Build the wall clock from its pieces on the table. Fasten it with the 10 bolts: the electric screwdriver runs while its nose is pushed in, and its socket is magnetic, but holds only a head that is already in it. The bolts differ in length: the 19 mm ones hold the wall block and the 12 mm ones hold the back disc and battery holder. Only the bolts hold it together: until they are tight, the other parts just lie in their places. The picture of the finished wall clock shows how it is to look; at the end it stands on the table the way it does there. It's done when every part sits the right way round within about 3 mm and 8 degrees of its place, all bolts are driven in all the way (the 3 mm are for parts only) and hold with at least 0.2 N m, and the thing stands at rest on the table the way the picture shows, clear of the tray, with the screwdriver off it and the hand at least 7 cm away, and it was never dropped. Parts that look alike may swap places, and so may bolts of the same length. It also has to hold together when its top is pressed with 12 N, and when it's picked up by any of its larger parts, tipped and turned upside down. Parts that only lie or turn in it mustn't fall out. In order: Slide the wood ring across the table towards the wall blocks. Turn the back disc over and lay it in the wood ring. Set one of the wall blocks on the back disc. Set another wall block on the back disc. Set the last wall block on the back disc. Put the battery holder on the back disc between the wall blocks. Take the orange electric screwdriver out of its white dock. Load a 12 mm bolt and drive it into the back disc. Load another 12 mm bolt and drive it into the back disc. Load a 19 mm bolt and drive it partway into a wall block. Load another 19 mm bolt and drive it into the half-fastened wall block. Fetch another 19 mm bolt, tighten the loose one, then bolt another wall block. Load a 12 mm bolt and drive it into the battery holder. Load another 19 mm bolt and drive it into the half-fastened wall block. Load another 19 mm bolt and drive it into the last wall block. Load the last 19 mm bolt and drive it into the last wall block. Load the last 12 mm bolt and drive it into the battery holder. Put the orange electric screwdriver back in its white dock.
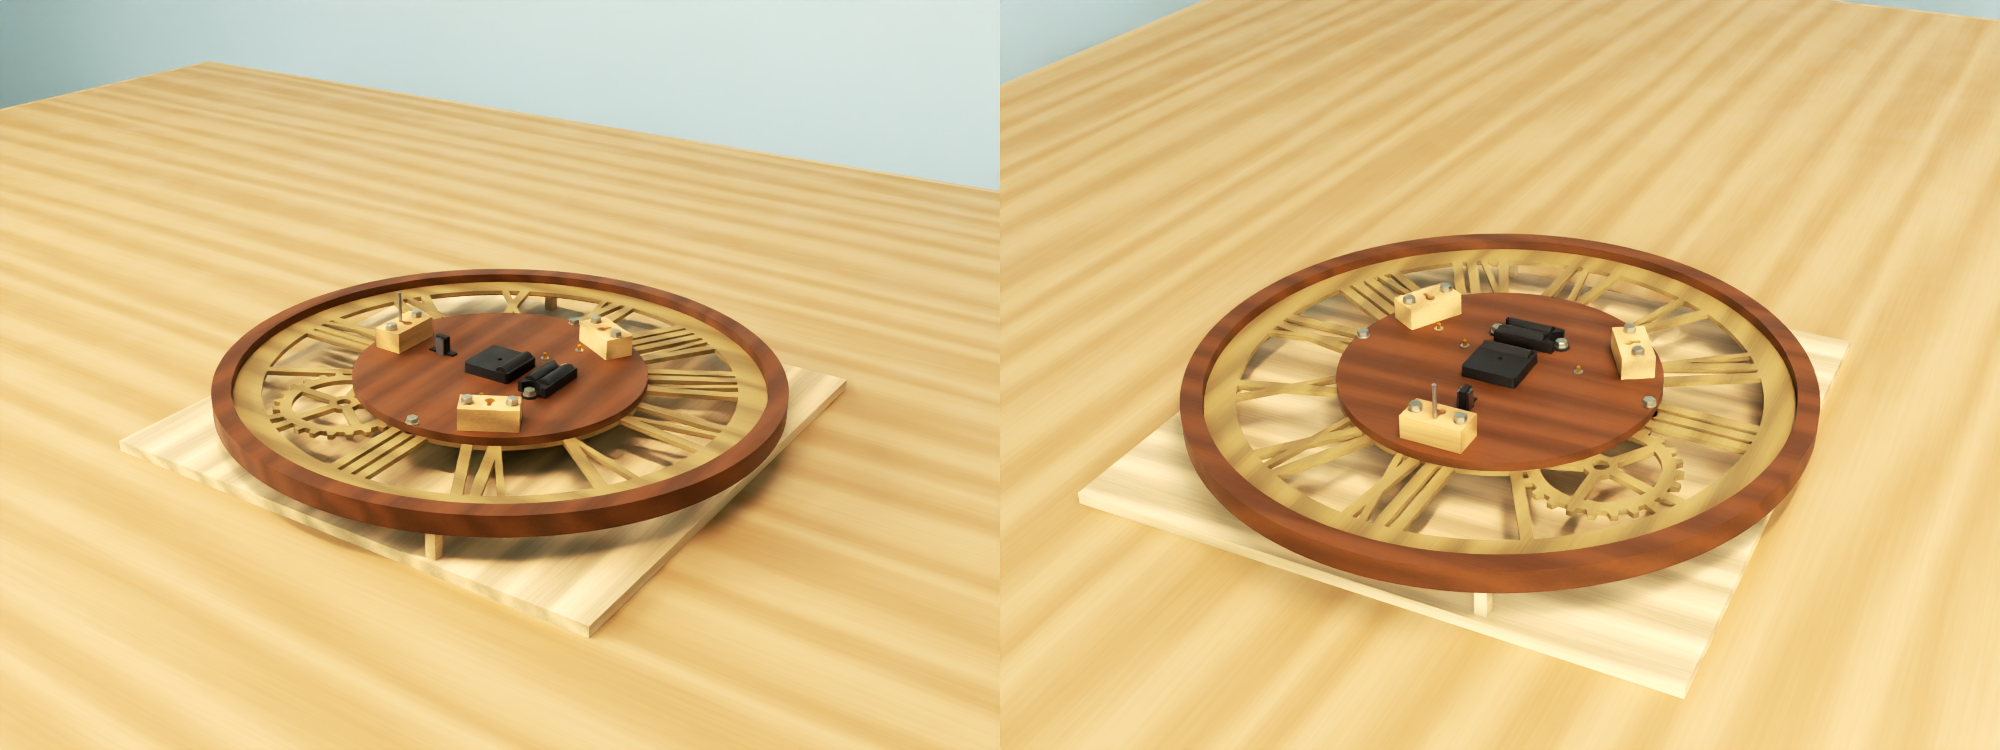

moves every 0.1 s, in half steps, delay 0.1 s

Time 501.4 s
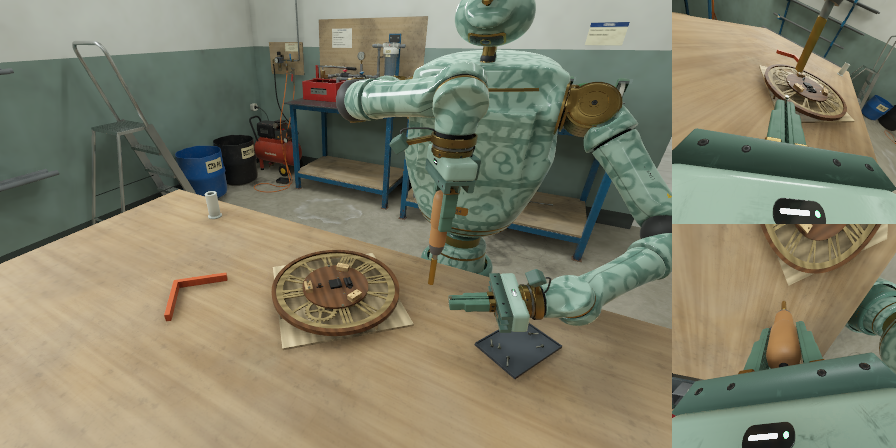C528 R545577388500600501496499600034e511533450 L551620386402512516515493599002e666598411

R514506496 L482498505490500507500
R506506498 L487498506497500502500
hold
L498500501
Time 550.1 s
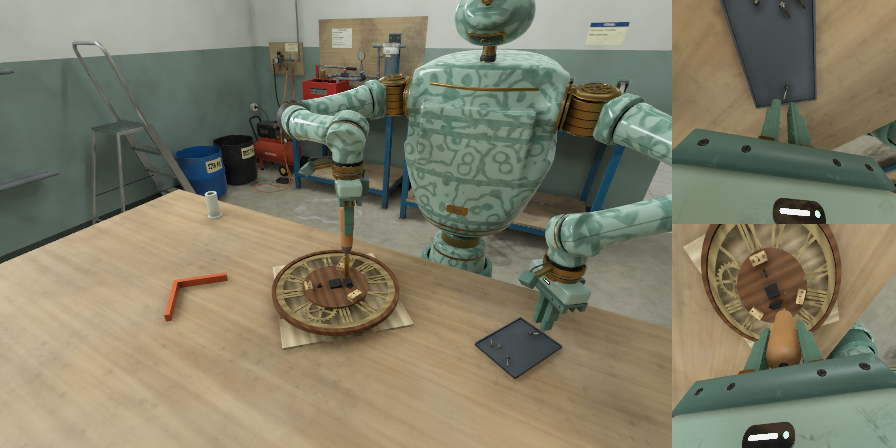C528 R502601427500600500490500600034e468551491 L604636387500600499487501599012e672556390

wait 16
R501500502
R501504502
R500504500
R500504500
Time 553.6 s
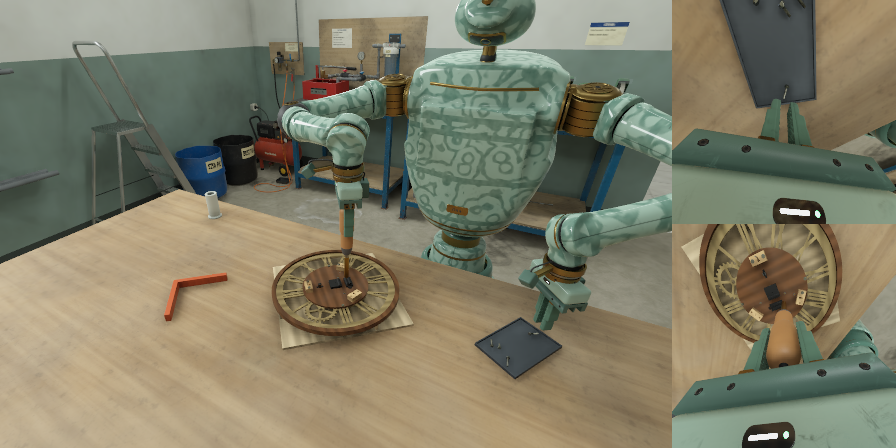C528 R502602427500600500490500600034e468552491 L604636387500600499487501599012e672556390

R500506500
R500506500
hold
R501508502
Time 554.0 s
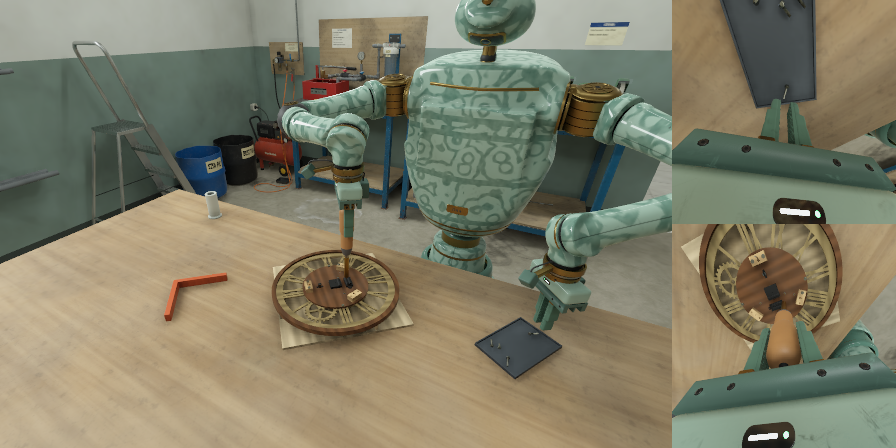C528 R502603427500600500490500600034e468552490 L604636387500600499487501599012e672556390

hold
hold
hold
hold
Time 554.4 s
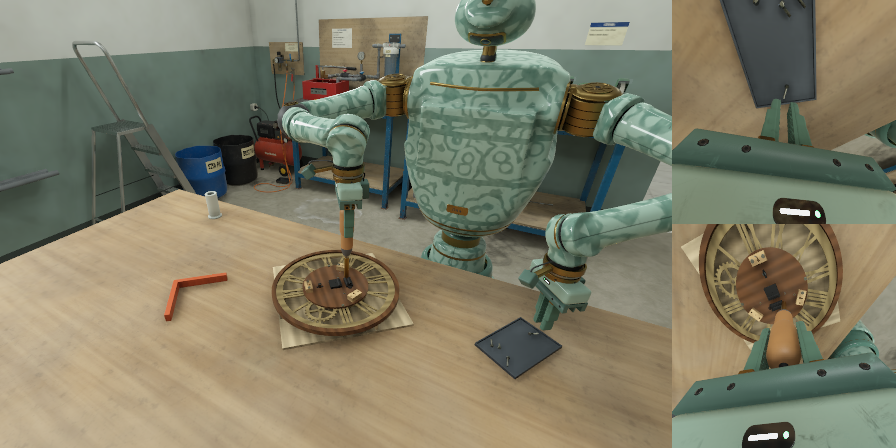C528 R502603427500600500491500600034e468552491 L604636387500600499487501599012e672556390

hold
R500506500
hold
hold
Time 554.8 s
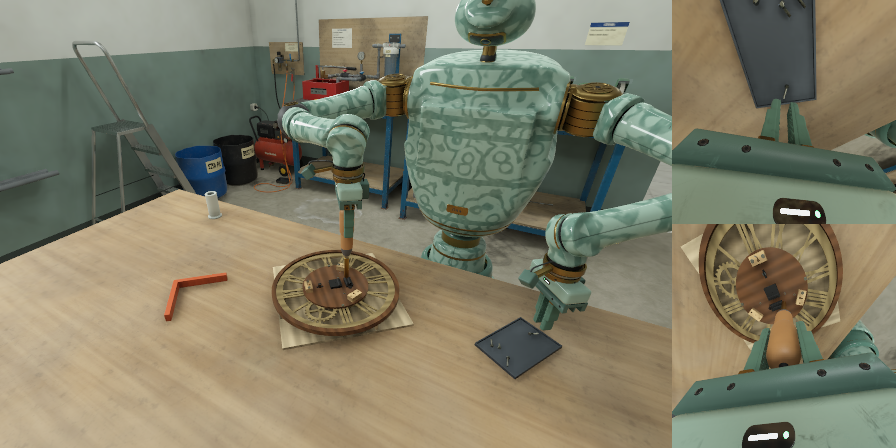C528 R502603427500600500491500600034e468552490 L604636387500600499487501599012e672556390

R499508503
hold
R500506500
R500506500
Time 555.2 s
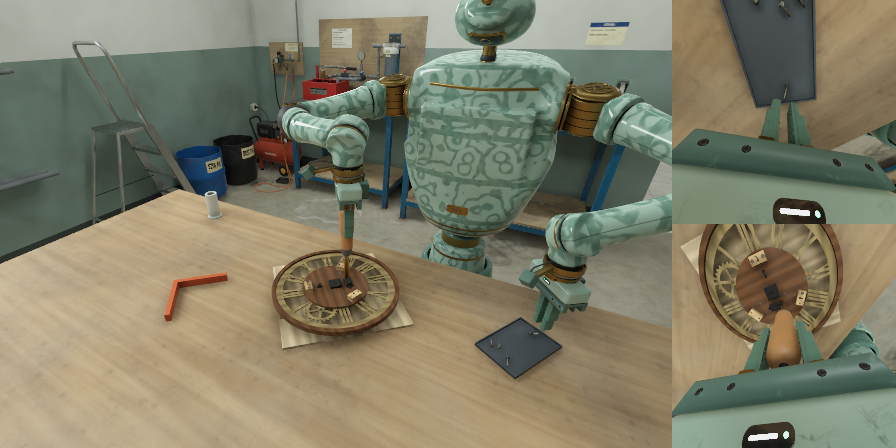C528 R502603427500600500491500600034e468553491 L604636387500600499487501599012e672556390

hold
hold
hold
R500508500
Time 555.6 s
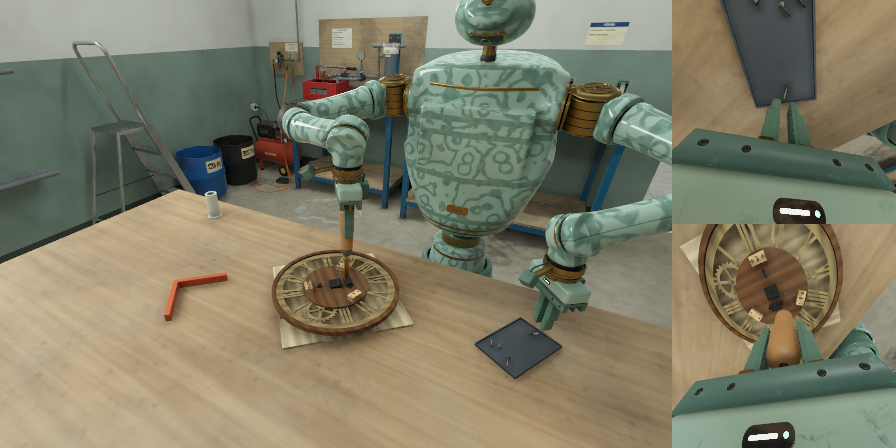C528 R502603427500600500491500600034e468552491 L604636387500600499487501599012e672556390

hold
hold
hold
hold
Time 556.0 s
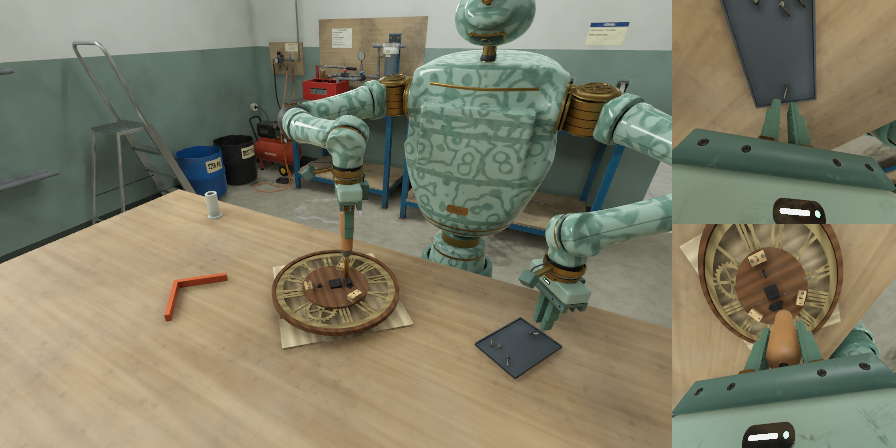C528 R502604427500600500491500600034e468553490 L604636387500600499487501599012e672556390

hold
R501508502
hold
L497502499
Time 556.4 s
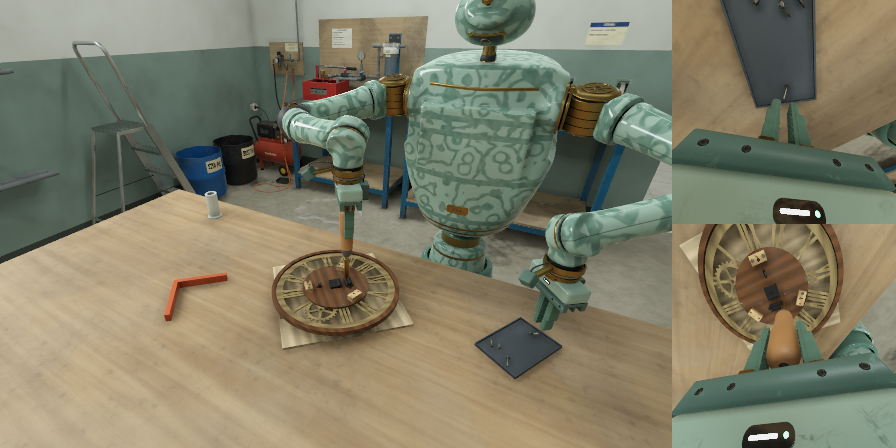C528 R502604427500600500490500599034e468553491 L604636387500600499487501599012e672556390

L494506499
L490510499
L484514498
L482514498
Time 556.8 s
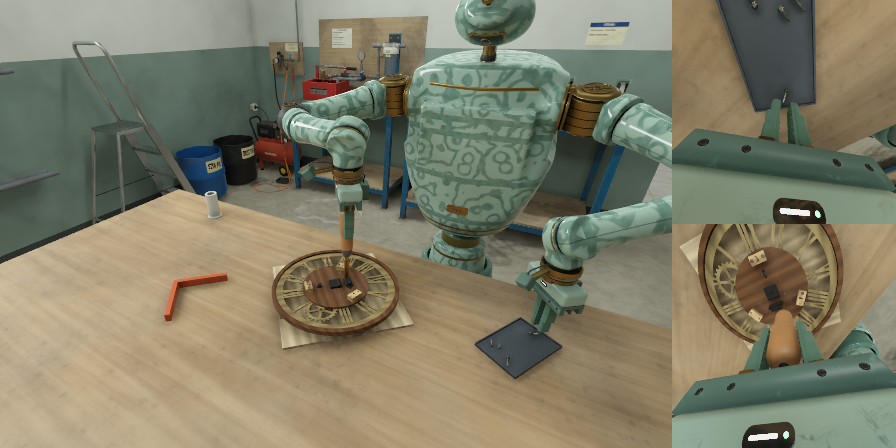C528 R502604427500600500490500600034e468553491 L602638387500600499487501599012e669558390

L486514497
L493514500498498501500
L497512499
L500510500
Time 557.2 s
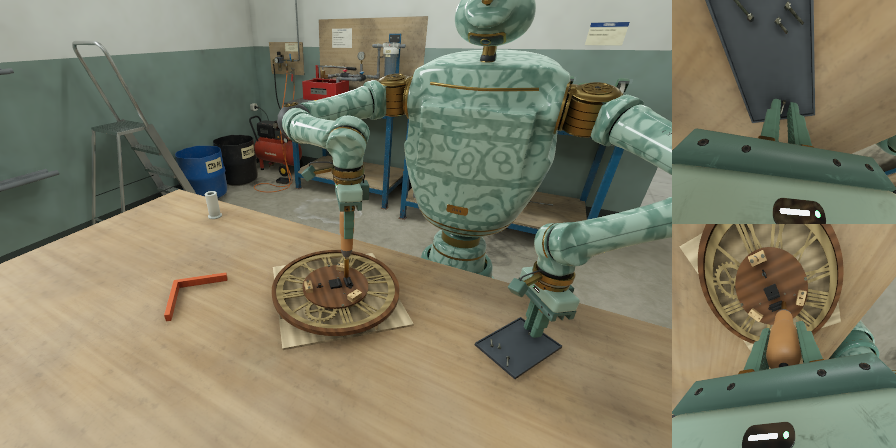C528 R502604427500600500490500600034e468553491 L600641387500600499486501599012e667559389

L500508500
hold
hold
L500500500500500500488
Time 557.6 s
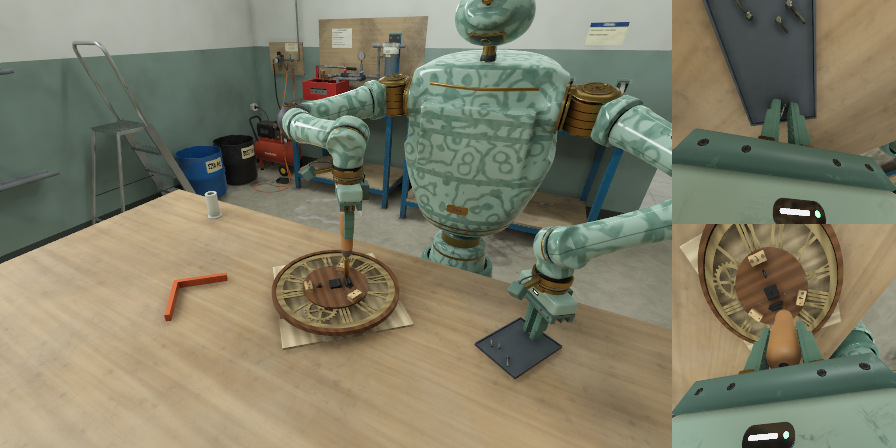C528 R502604427500600500490500600034e468553491 L600642387500600499486501599012e667560389

hold
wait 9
L500498500
L499496498
L493496497
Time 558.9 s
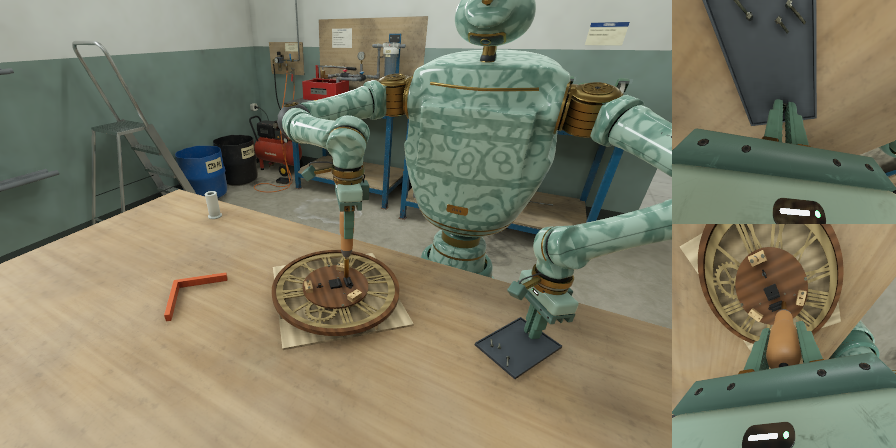C528 R502604427500600500491500600034e468553491 L600642386500600499486501599006e667560389

L489498495
L491500497
L496502498500500500514
L499502498500500500506
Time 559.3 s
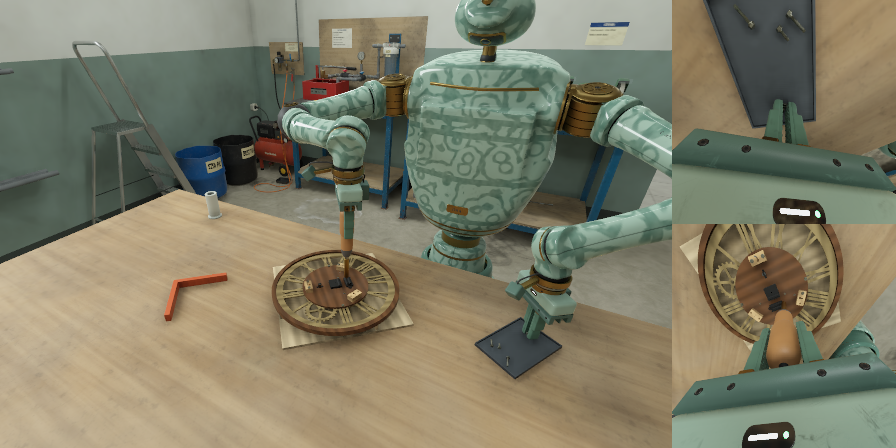C528 R502604427500600500491500600034e468553491 L598642386500600499486501599006e665560389

hold
hold
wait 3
L501498502
L504496502
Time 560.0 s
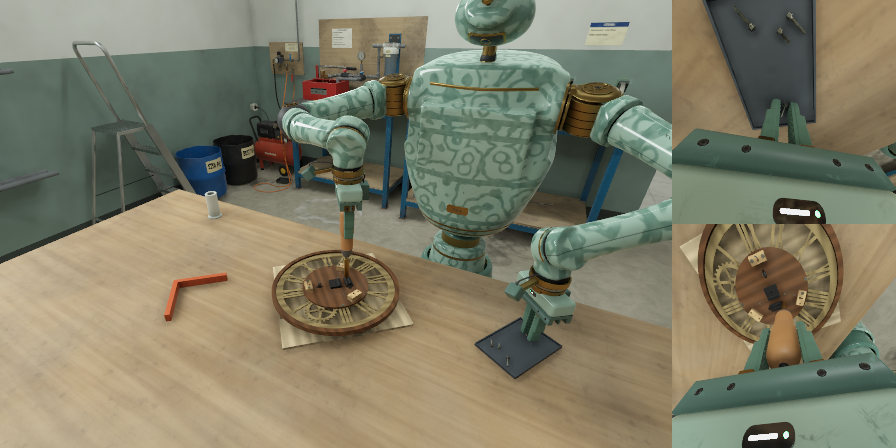C528 R502604427500600500491500600034e468553491 L598642386500600499486501599012e665560389

L508496502
L511498502
L508500502
L506504501
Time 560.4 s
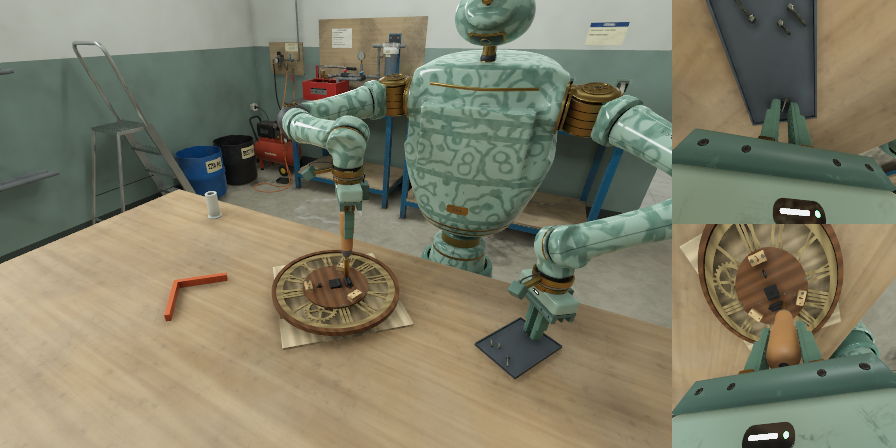C528 R502604427500600500491500600034e468553491 L600642386500600499486501599012e667560389

hold
hold
L500500500500500500488
hold
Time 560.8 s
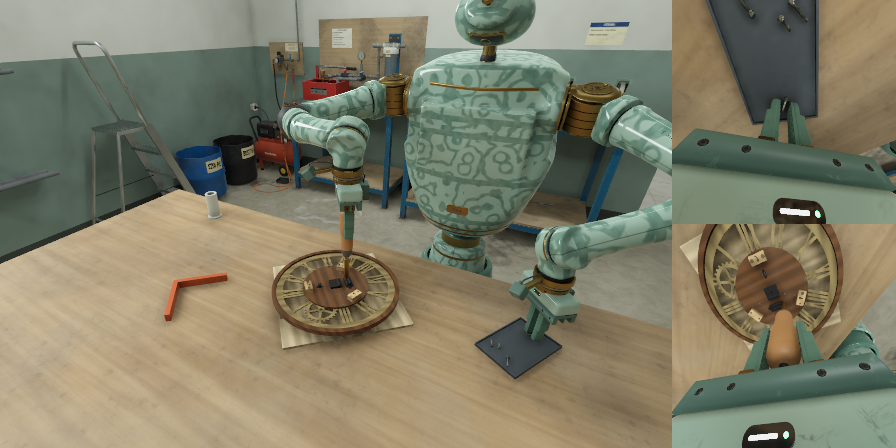C528 R502604427500600500491500600034e468553491 L600642386500600499486501599012e667560389

hold
hold
hold
hold
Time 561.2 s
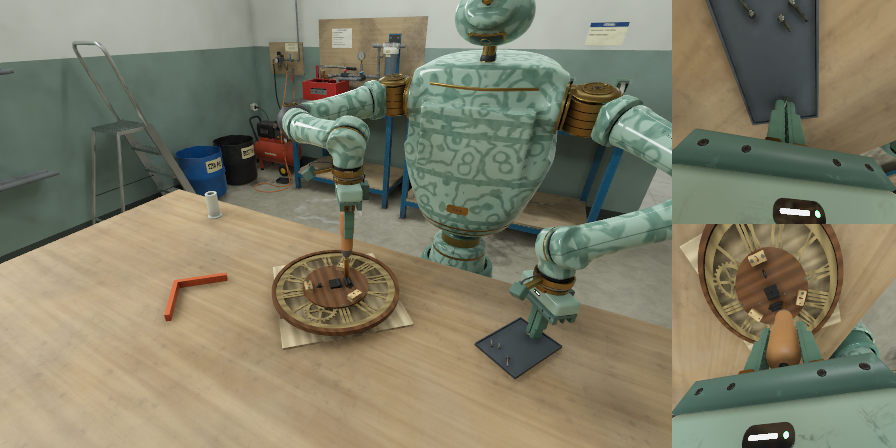C528 R502604427500600500491500600034e468553491 L600642386500600499486501599002e667560389

hold
hold
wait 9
R500504500500496500500 L500496500
R500500500500490500500 L500490500
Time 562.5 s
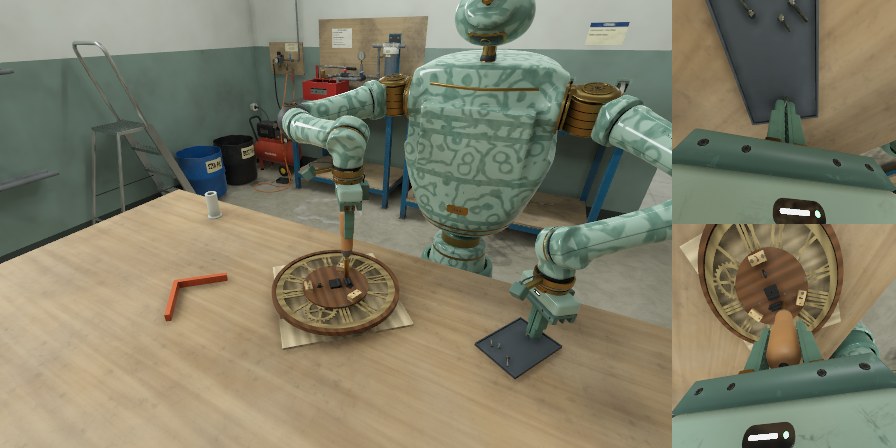C528 R502604427500600500489500599034e468553490 L600642386500600499486501599002e667560389

R499482503499490498500 L500484500
R501460502 L500480500
R501458502 L500484500
L501492502
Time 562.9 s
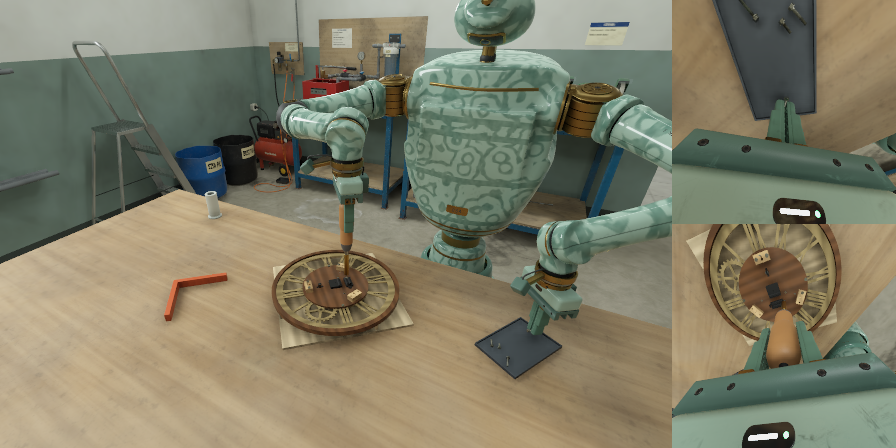C528 R502598427500600500485500599034e468551491 L600639386500600499486501599002e668558389

hold
hold
hold
hold
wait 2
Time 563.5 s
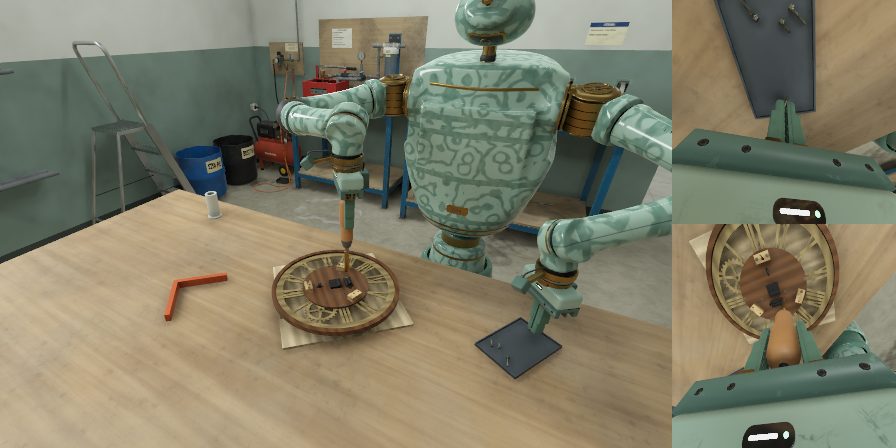C528 R502597427500600500485500599034e468549491 L600638386500600499486501599002e668558389

hold
hold
hold
hold
hold
R501496502
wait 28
R500494500 L500496500501500502500
R502486499 L498490501501502504500
R507478496 L491482504501502512500
R513470491 L479476504503504522500
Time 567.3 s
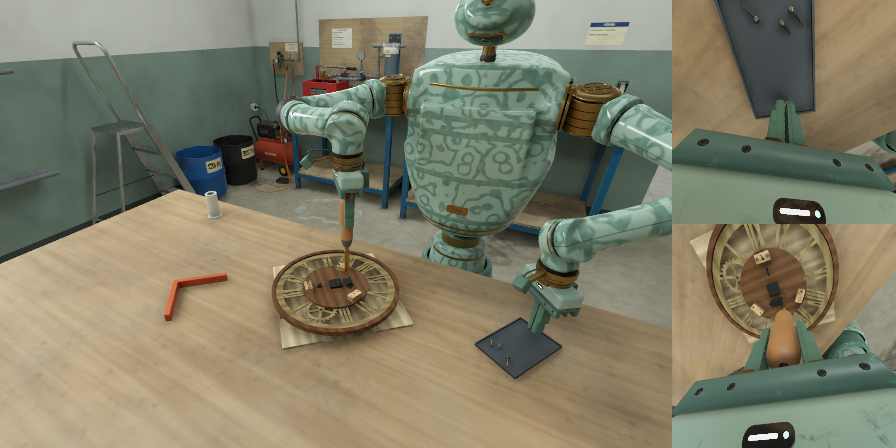C528 R502596426500600500485500599034e468547490 L600637386497600499487500599002e670557390

R526466481 L462474501504508535500
R538466467 L446474502508510548500
R552470456 L433476501508510555500
R561472447 L428478500506512559500
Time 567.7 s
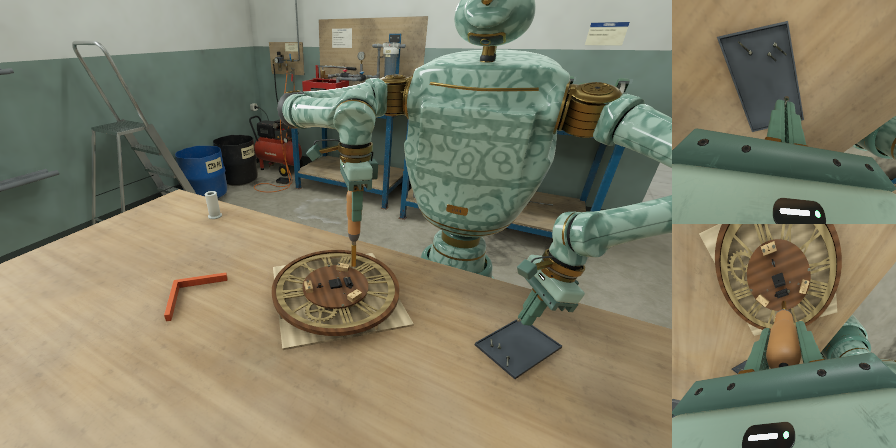C528 R509589421500600500485500599034e473542481 L590632387470595504494493600002e676560393

R565474442 L426478501502512561500
R565476442 L426476501503510563500
R566474444 L426474501503510563500
R567476446 L425474499501508562500
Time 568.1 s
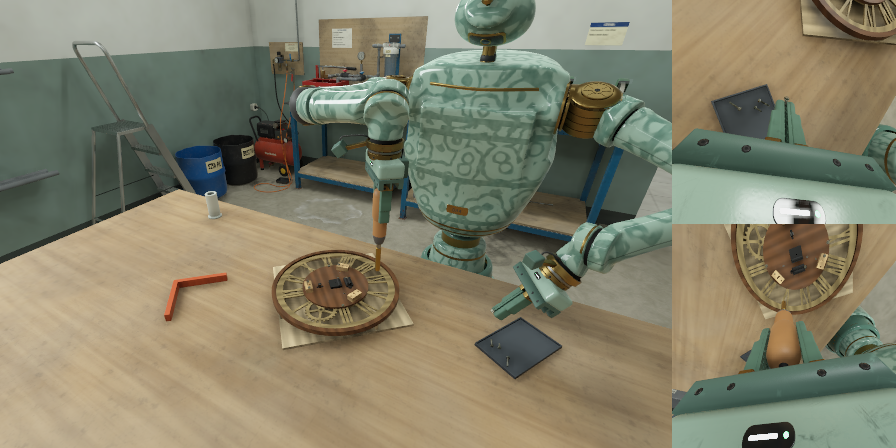C528 R523584408500600501485499599034e484537466 L574627387433573512506490599002e678567396

R567476446 L427474498499506563500
R568478443500500500500 L430472499498504562500
R566480444 L435474500498502559500
R562482449 L439478502499502553500
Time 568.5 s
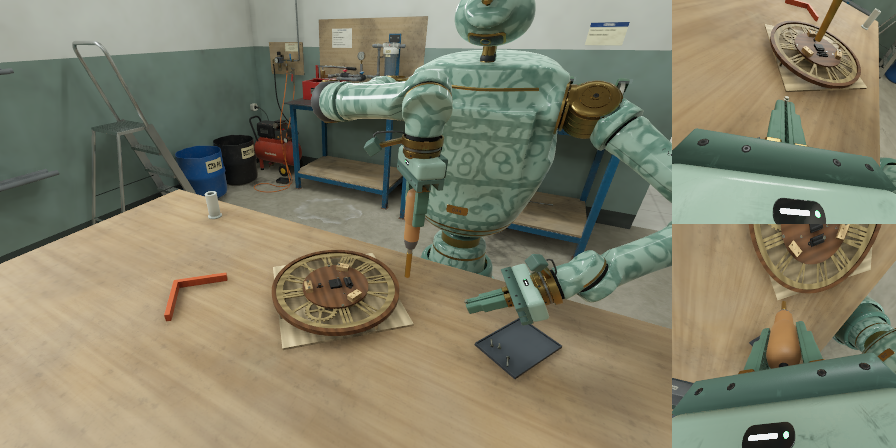C528 R537580396500600502485499599034e501534455 L559622386409538516515495599002e673585404

R552488458 L449482503499500542500
R538494470 L459488503498498530500
R524500482 L472494504499500517500
R511504491 L482500505
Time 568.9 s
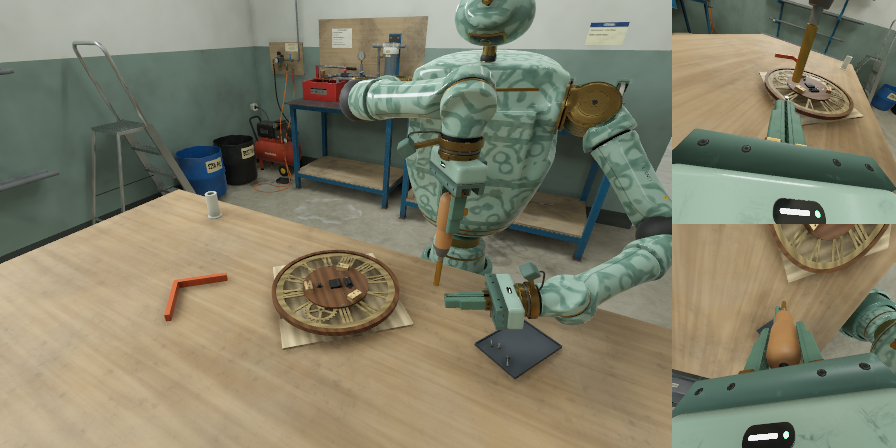C528 R547578388500600501485499599034e511533450 L550619386402513516516500599002e666597410

hold
L497500502
hold
hold
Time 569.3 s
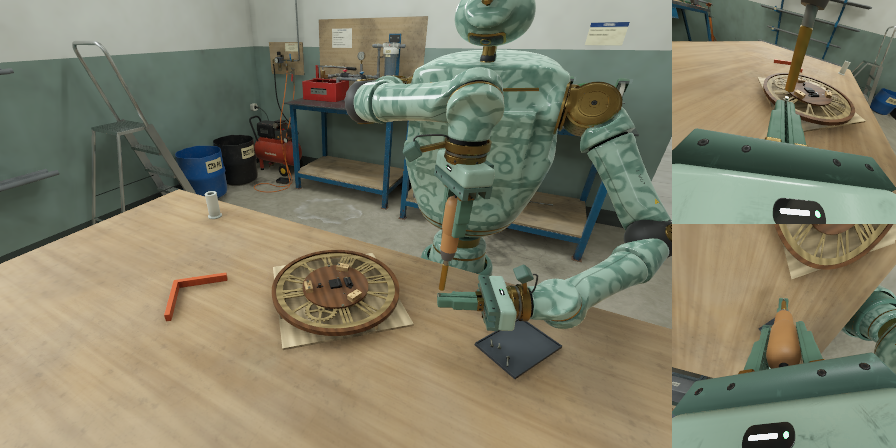C528 R548579387500600501485499599034e513534449 L547619387402510516516501599002e663598411

hold
hold
L501498502
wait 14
R500502500
R498508501
R498512501
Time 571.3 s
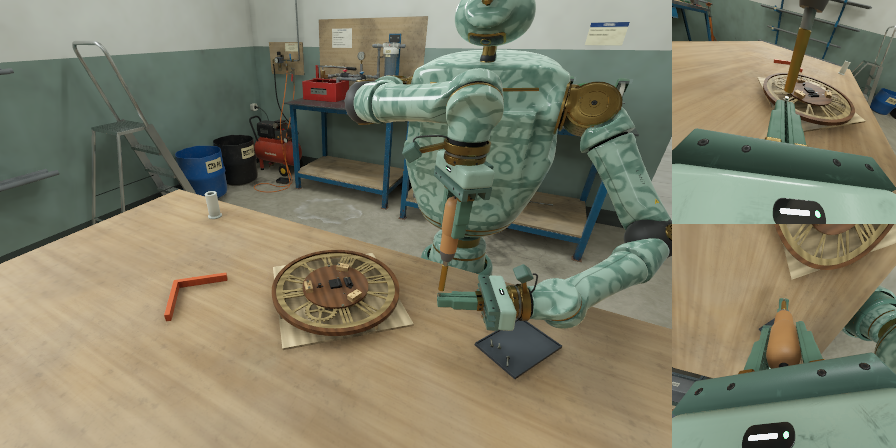C528 R548580387500600501485499599034e513534449 L547619387402510516516501599002e664598411

R499512503
R499510503
R499506503500502500500
R498502501500532500500
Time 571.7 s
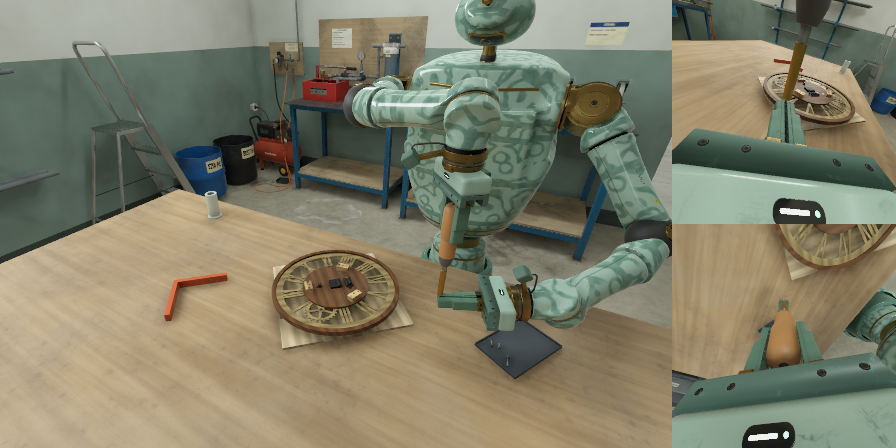C528 R548582387501600501485499599034e512536449 L547620387402511516516500599002e664598411

R500502500501568502500
R502502499501588502500
R502502499501592502500
R501500502500592500500
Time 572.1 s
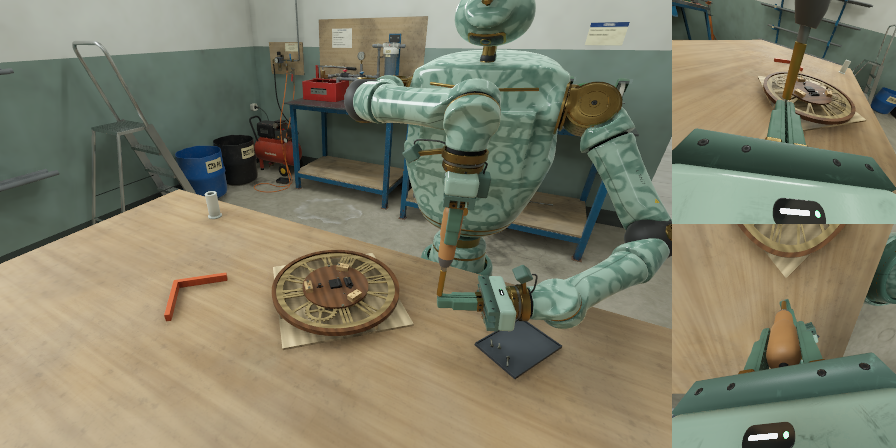C528 R547583386500600501535499593034e512533449 L547620387402511516516501599001e664598411

R501500502500592500500
R501500502500592500500
R501500502500592500500
R502502503500592500500
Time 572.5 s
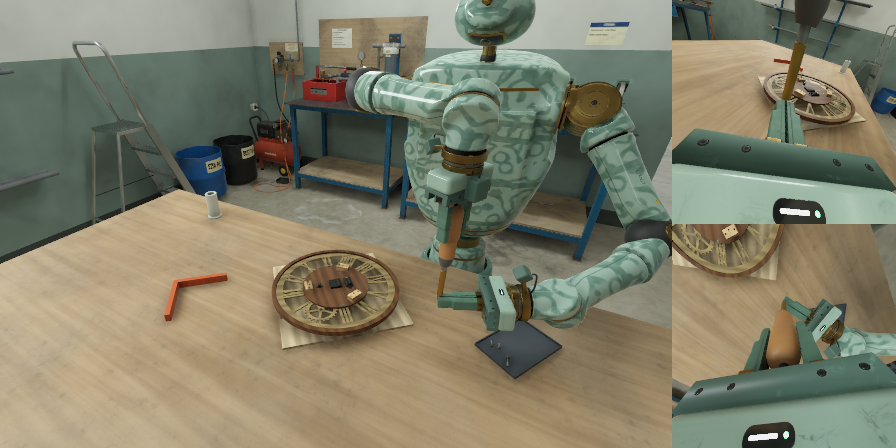C528 R547583387500600500591500541034e513527450 L547619387402511516516501599001e664598411

R501500504500592500500
R501500504500592500500
R499502503500586500500
R498502501502528499500
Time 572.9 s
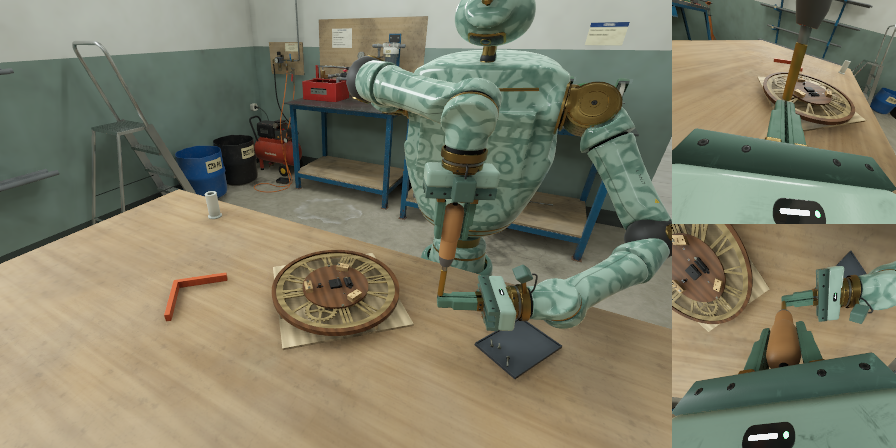C528 R547583387500600500597500474034e514522451 L547619387402511516516501599002e664598411

R498502501502456499500
R499502503500416500500
R499502503500406500500
R499500503500406500500e495522496
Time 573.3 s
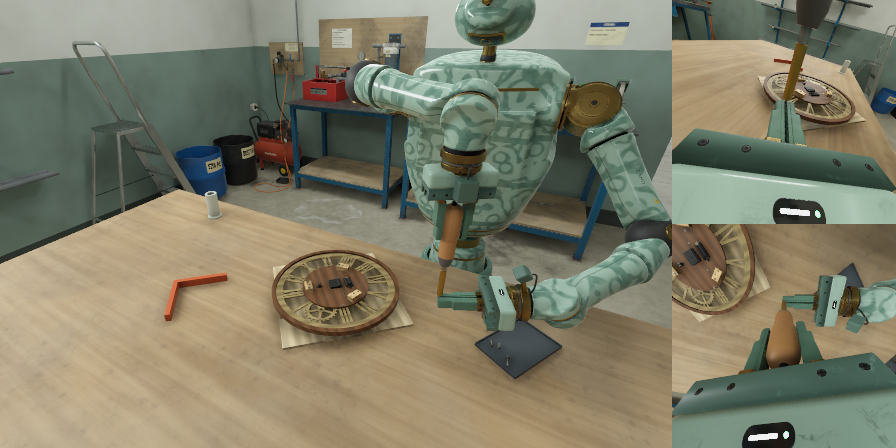C528 R547583387500600500598500521034e513526451 L547619387402511516516501599002e664598411

R501502502500406500500
R501502502500404500500
R501502502500404500500
R499502503499406498500
